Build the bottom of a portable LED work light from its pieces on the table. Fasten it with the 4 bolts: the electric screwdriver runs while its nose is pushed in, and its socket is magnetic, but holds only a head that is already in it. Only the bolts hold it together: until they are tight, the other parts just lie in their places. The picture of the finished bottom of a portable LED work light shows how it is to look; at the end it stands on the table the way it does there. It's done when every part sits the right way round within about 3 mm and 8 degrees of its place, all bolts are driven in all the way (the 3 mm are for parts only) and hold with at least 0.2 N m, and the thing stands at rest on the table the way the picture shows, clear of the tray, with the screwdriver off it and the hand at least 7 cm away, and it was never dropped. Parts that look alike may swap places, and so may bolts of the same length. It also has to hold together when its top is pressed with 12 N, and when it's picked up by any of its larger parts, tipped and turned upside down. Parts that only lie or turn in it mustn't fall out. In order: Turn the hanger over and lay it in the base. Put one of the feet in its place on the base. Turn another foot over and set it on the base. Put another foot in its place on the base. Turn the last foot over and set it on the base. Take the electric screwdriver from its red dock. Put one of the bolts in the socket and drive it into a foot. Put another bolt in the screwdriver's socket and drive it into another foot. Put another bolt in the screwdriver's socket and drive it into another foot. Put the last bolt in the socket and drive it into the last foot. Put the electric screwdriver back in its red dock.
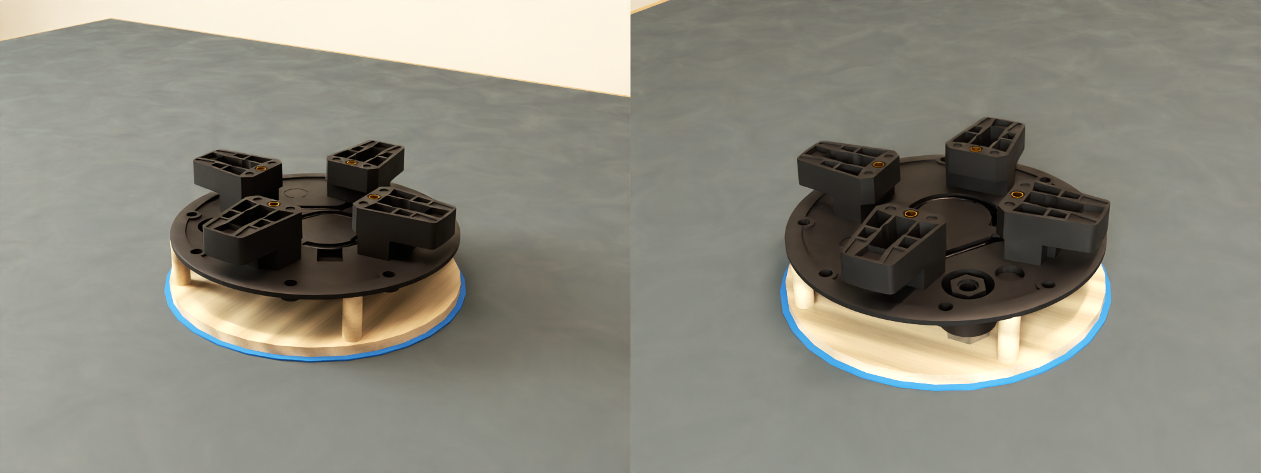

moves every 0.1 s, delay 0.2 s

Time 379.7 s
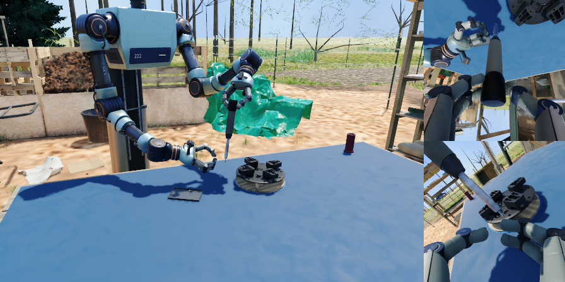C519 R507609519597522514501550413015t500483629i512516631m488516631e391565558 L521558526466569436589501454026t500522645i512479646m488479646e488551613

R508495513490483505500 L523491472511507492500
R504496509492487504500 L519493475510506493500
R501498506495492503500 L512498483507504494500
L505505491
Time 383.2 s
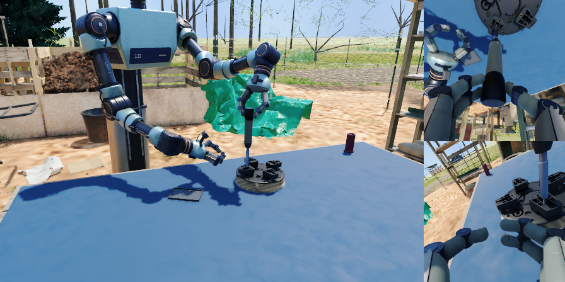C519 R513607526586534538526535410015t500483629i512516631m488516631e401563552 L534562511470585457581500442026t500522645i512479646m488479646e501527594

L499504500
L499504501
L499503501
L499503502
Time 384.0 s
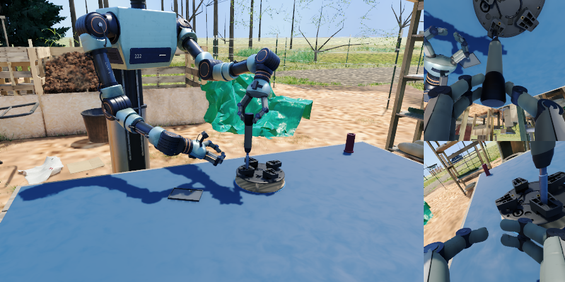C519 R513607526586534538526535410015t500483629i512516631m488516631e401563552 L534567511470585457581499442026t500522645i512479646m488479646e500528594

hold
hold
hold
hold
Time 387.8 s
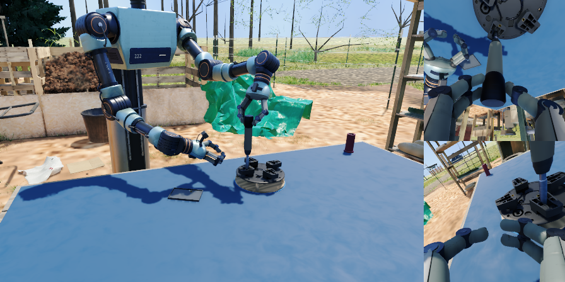C519 R513607526586534538526535410015t500483629i512516631m488516631e401563552 L534569511470586458581500442026t500522645i512479646m488479646e500528594

hold
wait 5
Rt500502500i500498500m500498500
R496500497502500504500t500502499i500498499m500498499 L499498502
R493501492505501509500t500504498i500497498m500497498 L499500502
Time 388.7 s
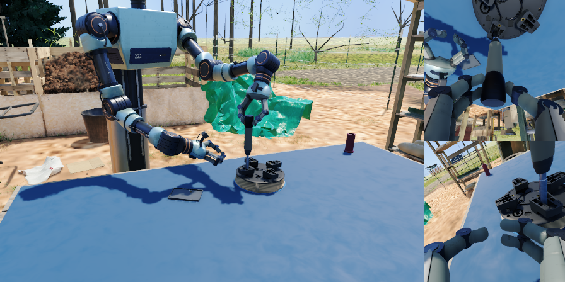C519 R513607526586534538526535410015t500483629i512516631m488516631e401563552 L534569511470586458581500442026t500522645i512479646m488479646e500528594

R490502485508503515500t500505498i500496498m500496498 L499502501
R488502481511505520500i500497499m500497499 L499503501
R487504477512507524500 L499504502
R486506476511509526500t500497502i500502502m500502502 L499505502
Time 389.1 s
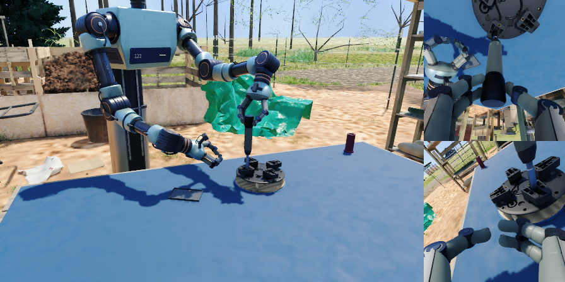C519 R509608522580545539517547413008t500488628i512512629m488512629e401563549 L534569511470585457581499442026t500522645i512479646m488479646e500528594

R486505477510511527500
R486504478509513527500 L499504502
R487504479508515526500
R487505479506517525500
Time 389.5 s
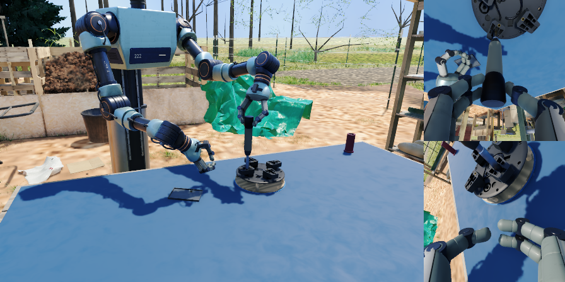C519 R502612511564567538483560422010t500486629i512513631m488513630e403561542 L534570511470585457581499442026t500522645i512479646m488479646e500528595

R487505479504519524500 L500504502
R487505479503520524500
R488505480502521522500
R490505480500522522500 L499504502
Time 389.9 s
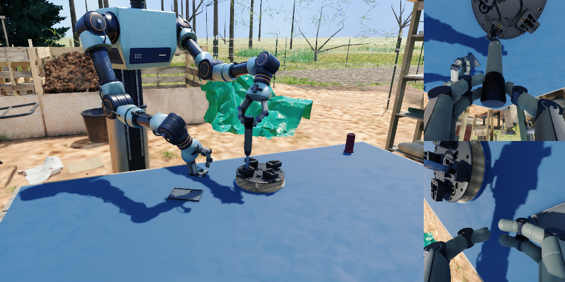C519 R494615502545584530443553437011t500486629i512513631m488514631e407558537 L534570511470585457581499442026t500522645i512479646m488479646e500528595

R489505481499523521500
R488504481497524519500
R487505482496525518500
R488504482495526517500
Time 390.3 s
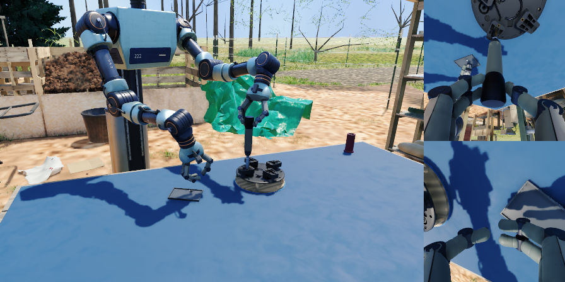C519 R488618493525595519412530462011t500486629i512513631m488514631e413555534 L534570511470585457581499442026t500522645i512479646m488479646e500528595

R489504484494525515500
R490504485493523513500 L499504502
R493503489494517510500
R495502492495512506500 L498504502
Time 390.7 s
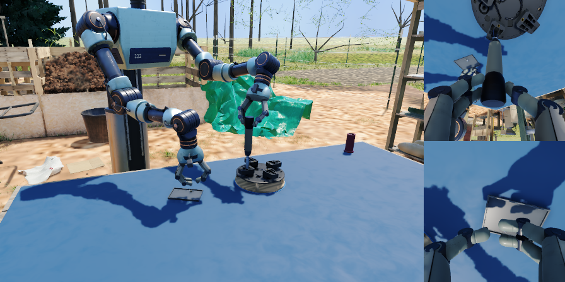C519 R482620486505600505400505497011t500486629i512513631m488514631e418552533 L534570511470585457581499442026t500522645i512479646m488479646e500528595

R497501496497507503500
R498500499
hold
L499504502
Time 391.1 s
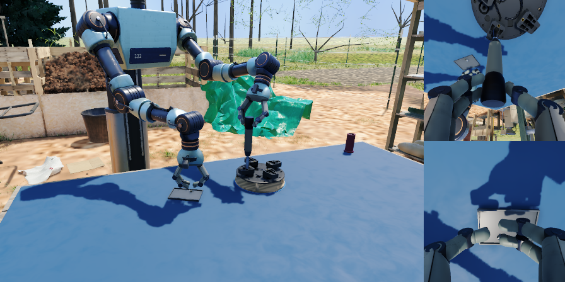C519 R480621483498600500401498512011t500486629i512513631m488514631e421551532 L534570511470585457581499442026t500522645i512479646m488479646e500528595

hold
hold
hold
L498504502
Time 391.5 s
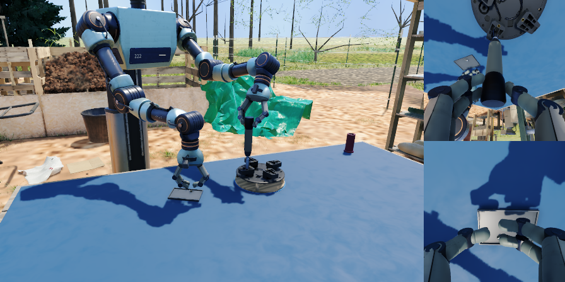C519 R480621483498600499401498512011t500486629i512513631m488514631e421551532 L534570511470585457581499442026t500522645i512479646m488479646e500528595

hold
hold
hold
hold
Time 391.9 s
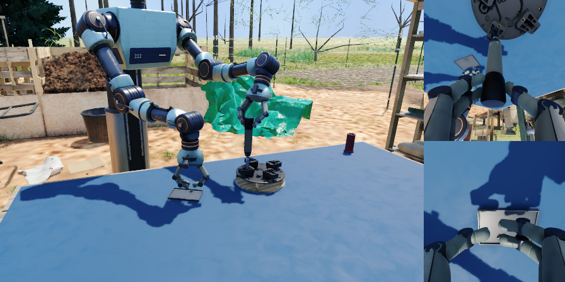C519 R480621483498600500401498512011t500486629i512513631m488514631e421551532 L534571510470585457581499442026t500522645i512479646m488479646e500528595

hold
L499504503
hold
hold
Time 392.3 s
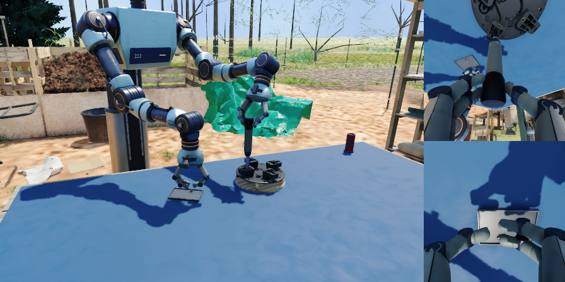C519 R480621483498600500401498512011t500486629i512513631m488514631e421551532 L534571510470585457581499442026t500522645i512479646m488479646e500528595

hold
L499504502
hold
Li500518494
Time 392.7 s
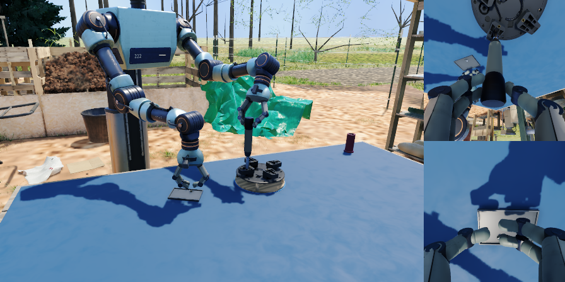C519 R480621483498600500401498512011t500486629i512513631m488514631e421551532 L534571511470585457581499442026t500522645i512479646m488479646e500529595

Lm500519492
hold
hold
hold
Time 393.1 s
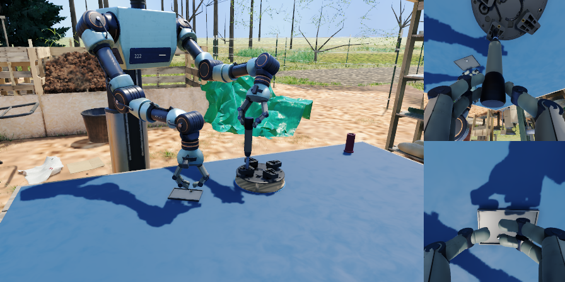C519 R480621483498600500401498512011t500486629i512513631m488514631e421551532 L534571511470585457581499442026t500522644i512478646m488479646e500529595

L498502502m500519493
L498500502
L499499502
L499498501
hold
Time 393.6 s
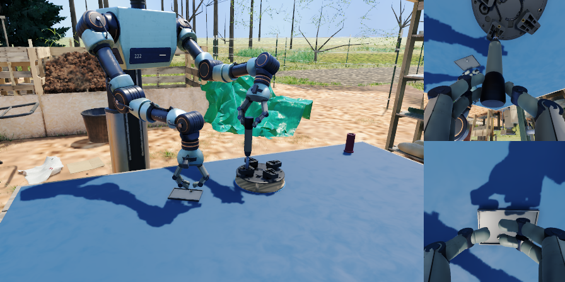C519 R480621483498600500401498512011t500486629i512513631m488514631e421551532 L534570511470586458581500442026t500522644i512478646m488479646e500529595

hold
hold
hold
hold
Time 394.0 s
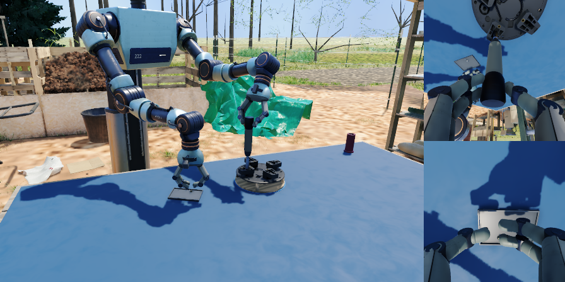C519 R480621483498600500401498512011t500486629i512513631m488514631e420551532 L534570511470586458581500442026t500522644i512478646m488479646e500529595

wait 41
L499496502
L499488502
R499499501 L500480502
L500474502499499500500
L503477505500496500500
L512480511500490500500
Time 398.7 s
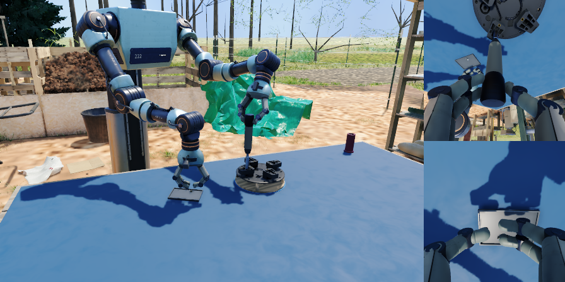C519 R480621483497600500401498512011t500486629i512513631m488514631e420551532 L534567511470586458581500442026t500522645i512478646m488479646e500528594

L520483516500484500500
L524484520500481500500
R499498502 L525484521500481500500
L525483521500481501500
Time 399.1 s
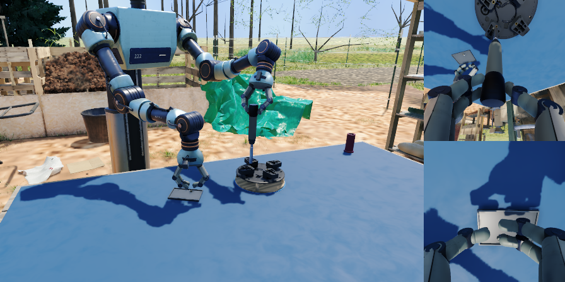C519 R480621483498600500401498512011t500486629i512513631m488514631e420551532 L539559514477586454589500454026t500522645i512478646m488479646e501530597

L523484520501482501500
L519486516501485500500
R499499500 L513490511500490500500
L506493506500495500500
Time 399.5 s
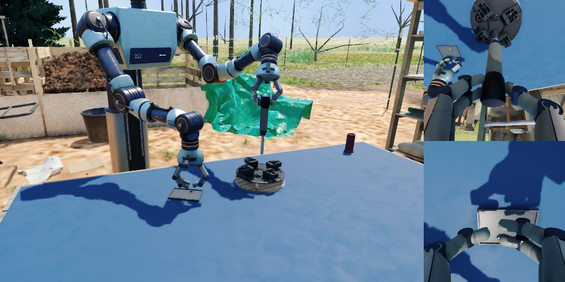C519 R480621483497600500401498512011t500486629i512513631m488514631e420551532 L551552523490586449598500481026t500522645i512478646m488479646e505533602

hold
hold
hold
hold
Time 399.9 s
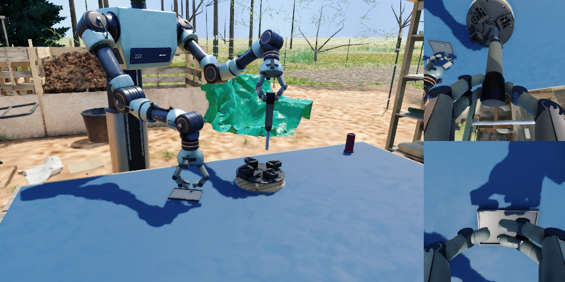C519 R480621483497600500401498512011t500486629i512513631m488514631e420551532 L555550525495586449600500491026t500522645i512478646m488479646e506533604

L499498501
B501505495
B502516485
B504531473
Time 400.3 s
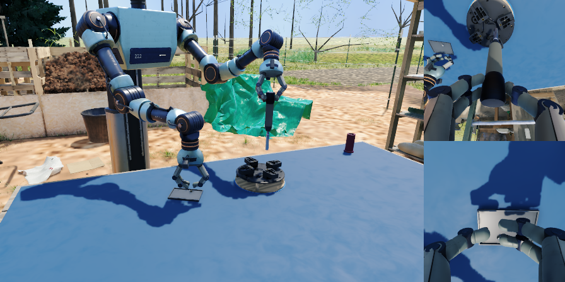C519 R480621483498600500401498512011t500486629i512513631m488514631e420551532 L555550525495586449600500491026t500522645i512478646m488479646e506533604

B506543463
B509552455
B510558449
B511561446
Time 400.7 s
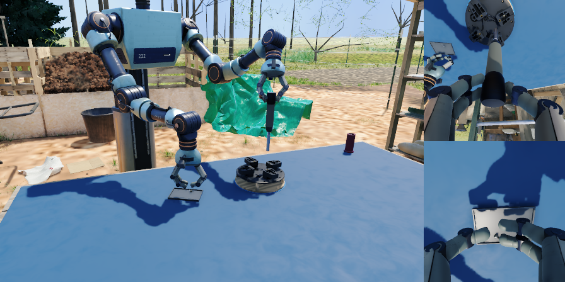C519 R478621485498600500402498519011t500486629i512513631m488514631e423551539 L556550522491586450599500483026t500522645i512478646m488479646e514533604

B511561446
B510557449
B508548456
B506539464
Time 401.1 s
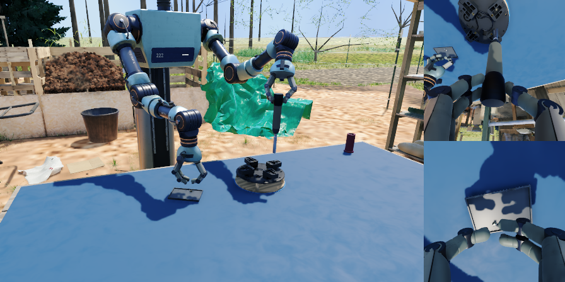C519 R478621492497600500406498535011t500486629i512513631m488514631e432551554 L561550516483586451595500468026t500522645i512478646m488479646e532532603

B504528475
B502514487
hold
hold
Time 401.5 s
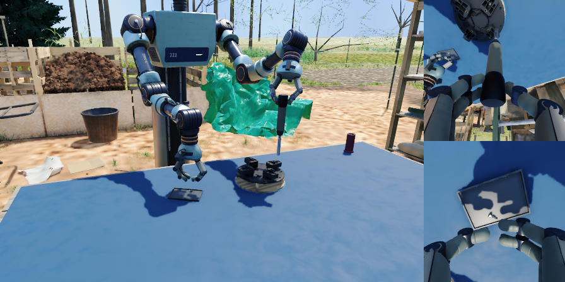C519 R479621497497600500411497545011t500486629i512513631m488514631e439551563 L564550511478586454591501458026t500522645i512478646m488479646e543533601

hold
hold
hold
hold
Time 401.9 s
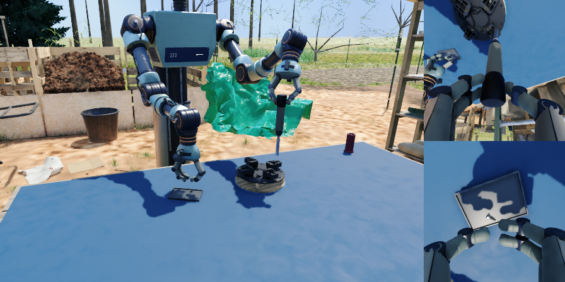C519 R477621496498600500411498545011t500486629i512513631m488514631e439551563 L562550510478586454590500457026t500522645i512478646m488479646e544533601

hold
hold
hold
hold
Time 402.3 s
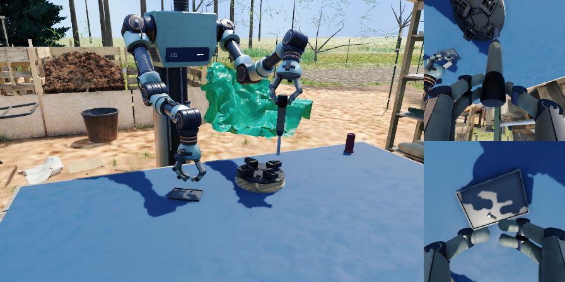C519 R478621496497600500411498545011t500486629i512513631m488514631e439551563 L563550511478586454590500457026t500522645i512478646m488479646e544533601

hold
hold
hold
hold
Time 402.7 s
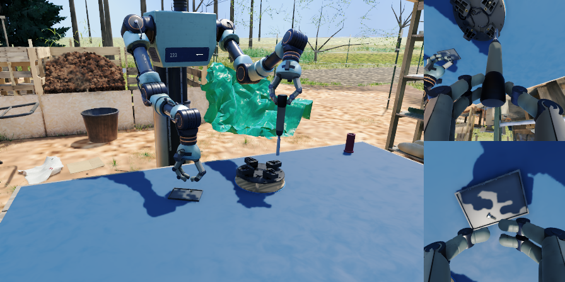C519 R478621496498600500411498545011t500486629i512513631m488514631e439551563 L563550511478586454590500457026t500522645i512478646m488479646e544533601

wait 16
Lm500518493
hold
hold
hold
hold
hold
hold
Li500518493
hold
hold
hold
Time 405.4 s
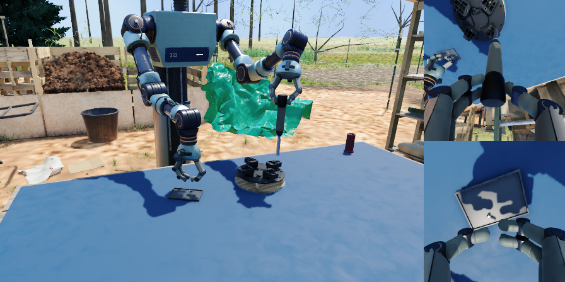C519 R478621496497600500411498545011t500486629i512513631m488514631e439551563 L563550511478586454590500457026t500522645i512479646m488479646e544533601

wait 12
R500502501
R500510502
R501517502
R501517502
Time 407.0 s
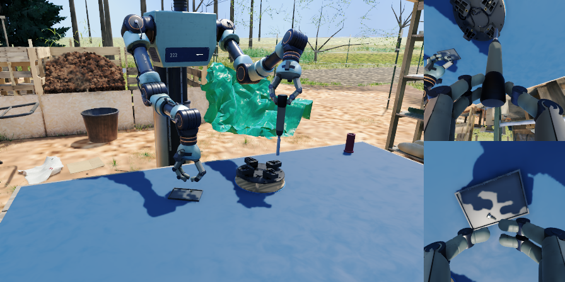C519 R478621496498600500411498545011t500486629i512513631m488514631e439551563 L563550511478586454590500457026t500522645i512479646m488479646e544533601

R501515502
R501512502
R500508501
R499505501
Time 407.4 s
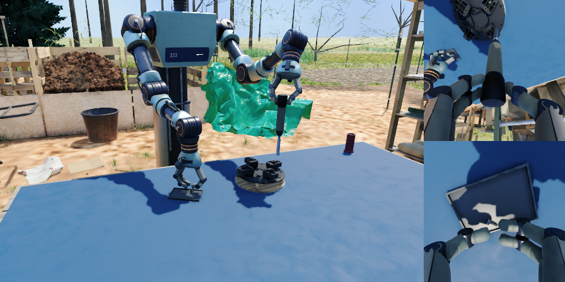C519 R478629497497600501411497545011t500486629i512513631m488514631e440549562 L563550511478586454590500457026t500522645i512479646m488479646e544533601

R499503501
hold
hold
hold
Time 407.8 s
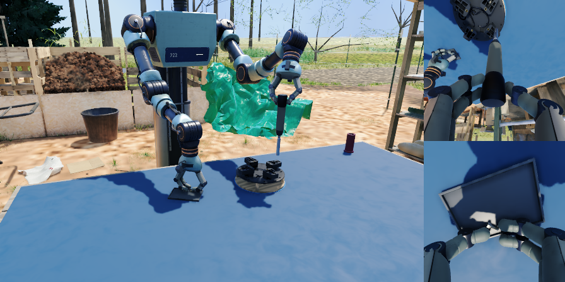C519 R479632497497600501411497545011t500486629i512513631m488514630e441548561 L563550511478586454590500457026t500522645i512479646m488479646e544533601

Rt500504500i500497500m500497500
Rt500505500i500495500m500495500
Rt500505500
Rt500504500i500495500m500495500
